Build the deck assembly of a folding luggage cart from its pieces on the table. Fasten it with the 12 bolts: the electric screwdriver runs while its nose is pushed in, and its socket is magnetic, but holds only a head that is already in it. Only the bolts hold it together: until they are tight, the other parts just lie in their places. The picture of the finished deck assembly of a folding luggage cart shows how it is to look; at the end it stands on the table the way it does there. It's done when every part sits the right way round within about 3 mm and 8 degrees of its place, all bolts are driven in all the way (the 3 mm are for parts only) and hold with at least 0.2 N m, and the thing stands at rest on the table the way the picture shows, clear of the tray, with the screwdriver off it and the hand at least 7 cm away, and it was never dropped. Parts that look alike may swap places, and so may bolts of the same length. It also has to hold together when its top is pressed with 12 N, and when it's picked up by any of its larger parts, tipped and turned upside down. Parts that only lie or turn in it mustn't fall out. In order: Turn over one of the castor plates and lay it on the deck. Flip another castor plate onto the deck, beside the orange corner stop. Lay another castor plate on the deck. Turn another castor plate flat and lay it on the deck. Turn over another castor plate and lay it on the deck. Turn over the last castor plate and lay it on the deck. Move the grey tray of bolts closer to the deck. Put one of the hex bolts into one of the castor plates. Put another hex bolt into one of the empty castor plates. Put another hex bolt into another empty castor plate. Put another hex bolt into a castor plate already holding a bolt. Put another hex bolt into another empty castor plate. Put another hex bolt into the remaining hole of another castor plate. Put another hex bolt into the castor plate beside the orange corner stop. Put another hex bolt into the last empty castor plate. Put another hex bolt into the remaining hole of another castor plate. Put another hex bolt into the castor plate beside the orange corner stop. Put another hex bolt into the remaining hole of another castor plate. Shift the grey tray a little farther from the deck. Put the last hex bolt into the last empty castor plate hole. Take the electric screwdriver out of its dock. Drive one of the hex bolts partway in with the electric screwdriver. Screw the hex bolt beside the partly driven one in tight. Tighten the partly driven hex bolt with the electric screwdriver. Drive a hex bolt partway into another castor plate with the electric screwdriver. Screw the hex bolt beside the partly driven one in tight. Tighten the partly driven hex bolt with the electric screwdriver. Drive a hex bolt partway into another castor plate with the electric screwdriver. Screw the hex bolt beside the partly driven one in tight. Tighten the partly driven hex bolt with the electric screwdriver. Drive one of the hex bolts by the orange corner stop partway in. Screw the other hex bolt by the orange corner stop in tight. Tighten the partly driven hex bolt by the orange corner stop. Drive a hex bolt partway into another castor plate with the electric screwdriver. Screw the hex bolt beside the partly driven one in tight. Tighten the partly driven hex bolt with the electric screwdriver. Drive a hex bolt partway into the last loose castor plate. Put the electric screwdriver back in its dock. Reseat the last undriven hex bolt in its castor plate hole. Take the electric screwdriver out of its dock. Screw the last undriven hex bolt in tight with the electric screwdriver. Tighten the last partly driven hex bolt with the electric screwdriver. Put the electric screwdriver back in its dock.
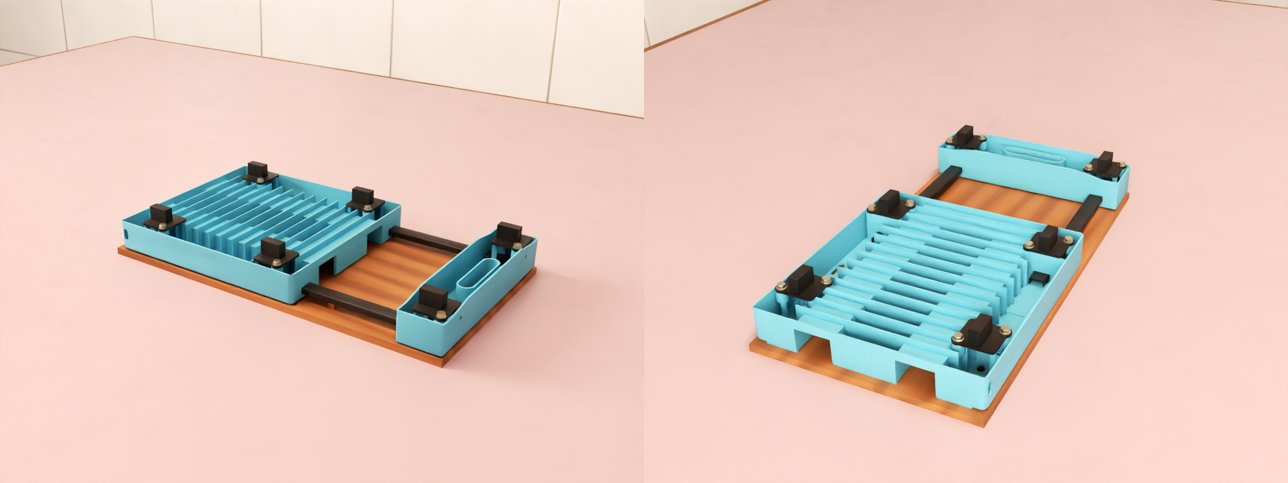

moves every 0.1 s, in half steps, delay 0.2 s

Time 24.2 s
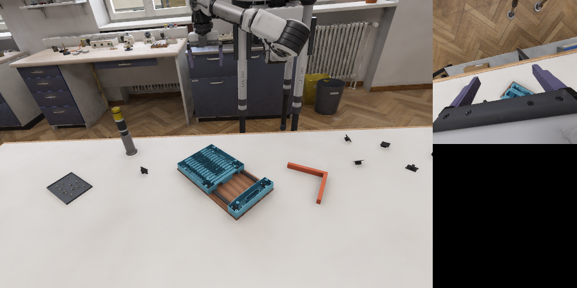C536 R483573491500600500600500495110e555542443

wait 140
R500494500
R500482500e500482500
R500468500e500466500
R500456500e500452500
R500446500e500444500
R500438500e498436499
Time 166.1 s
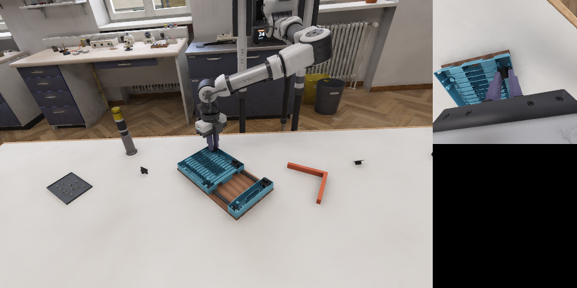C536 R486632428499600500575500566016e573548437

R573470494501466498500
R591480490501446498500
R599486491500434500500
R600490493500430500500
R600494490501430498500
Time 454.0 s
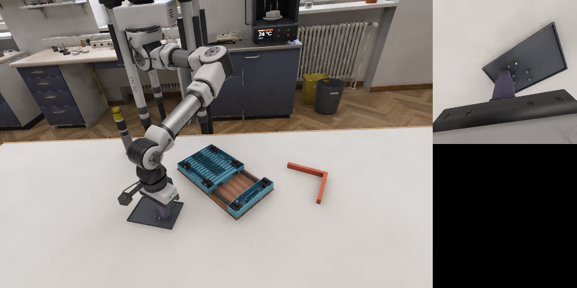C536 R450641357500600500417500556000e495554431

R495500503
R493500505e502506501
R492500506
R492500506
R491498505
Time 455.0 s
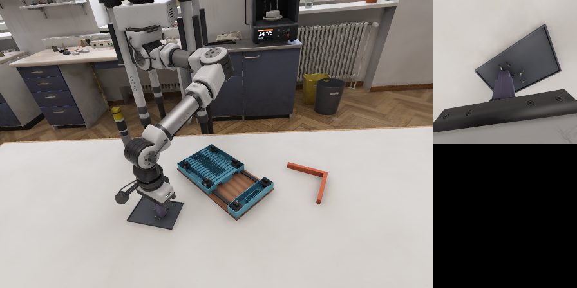C536 R447641359500600500417500556000e496555431

R500472500
R500458500
R500448500
R500446500
R500456500
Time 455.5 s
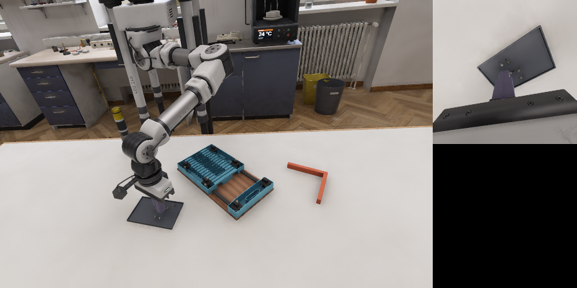C536 R447634359500600499417500556000e496550432

R500470500
R500486500
hold
hold
hold
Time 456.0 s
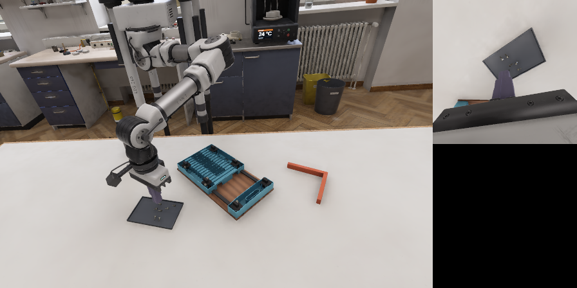C536 R447626359500600500417500556000e496547433

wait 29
R500500500500500500514
R503496500502504501500
R504492501502508504500
R507494504501520511500
R512500505499534520500
R513506506498546530500
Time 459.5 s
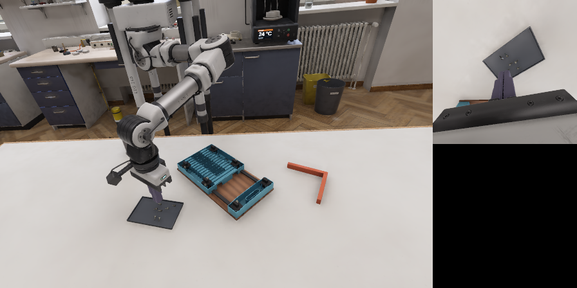C536 R448625360496600501422496562014e498547434

R515510507496554533500
R518514507493558536500
R518518507489560538500
R518520507484558538500
R519522508481556539500
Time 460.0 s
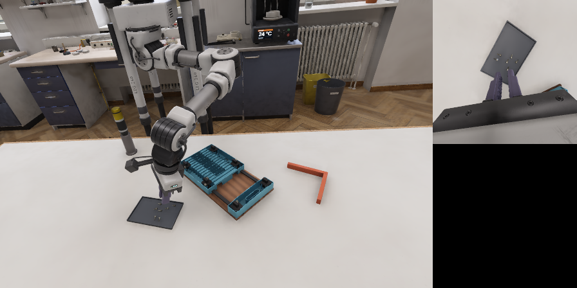C536 R452628361467594505463483591014e504561442

R518522507479550537500
R515520507477544533500
R510518506481534526500
R509512505487522518500
R506508502492512509500
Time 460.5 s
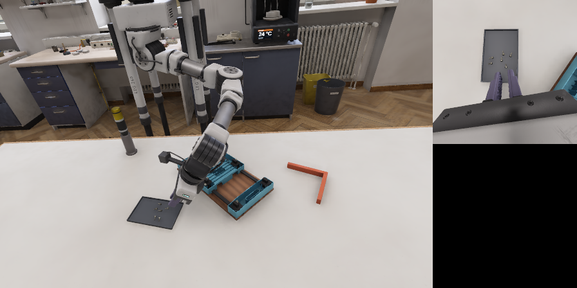C536 R456633363442581508509496600014e504577448

hold
hold
hold
hold
hold
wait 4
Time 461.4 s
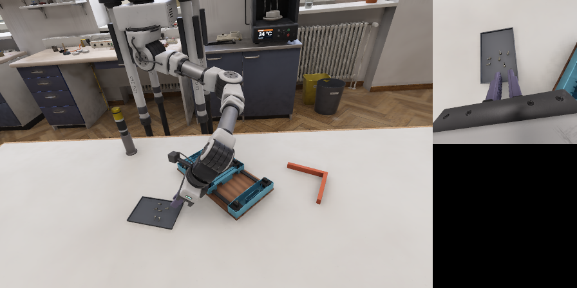C536 R457634363439579508514500599014e504579448

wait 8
R497500500
R492502501
R486504501500498500500
R476508504500494500500
R471514504500494500500
R469518503501494498500
R475520502
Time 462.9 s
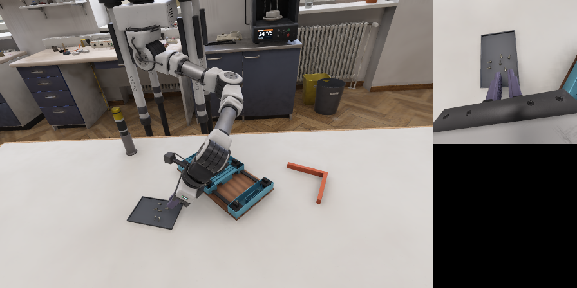C536 R452636364439579507511500599014e504581449

R485518503500498500500
R496514502
R500510500
hold
R500504500
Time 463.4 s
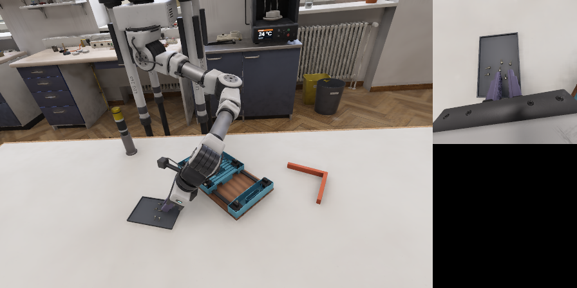C536 R449640365439579506509500600014e504583449

R500502500500500500486
R500502500
hold
hold
hold
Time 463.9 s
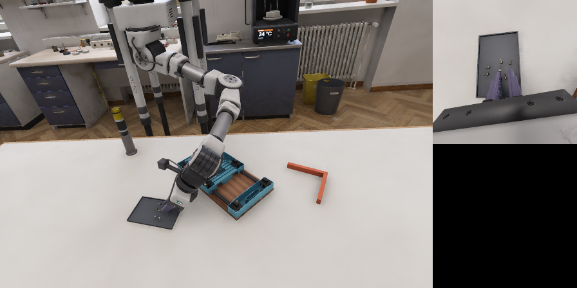C536 R449640365439579506509500600013e503583449

hold
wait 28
R500496500
R500488500
R503474500
R508458499
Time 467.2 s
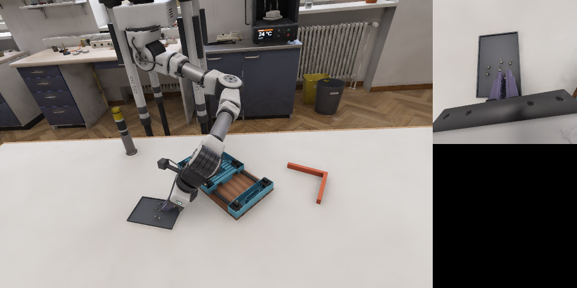C536 R449639365439579506509500600006e504583449

R522448495505494491500
R540444492516486474500
R557448488524480462500
R570460485529476453500
R578474485527472449500
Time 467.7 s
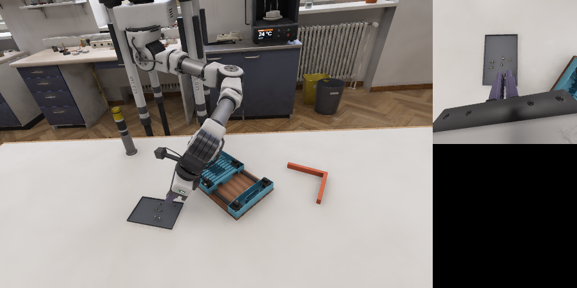C536 R457627363452587509499489599006e505569446

R582484483524470447500
R586492481521470444500
R588498479516470443500
R589504481515470442500
R591508482512470442500
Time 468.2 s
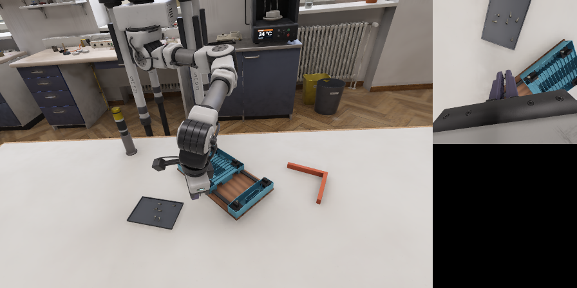C536 R478622358493598521464478591006e498552434

R585512483508472444500
R575514485504476451500
R560512488501482462500
R542510493500488472500
R524508496501494483500
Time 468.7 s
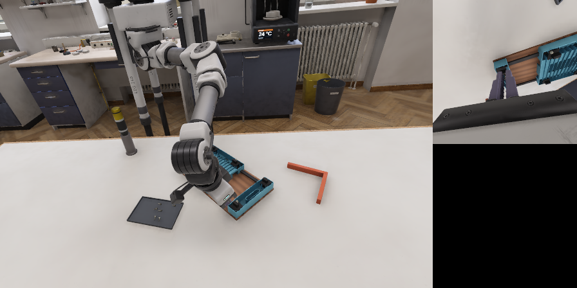C536 R499625354530591530437495577006e488549424

R511506499
hold
R500500500
hold
hold
hold
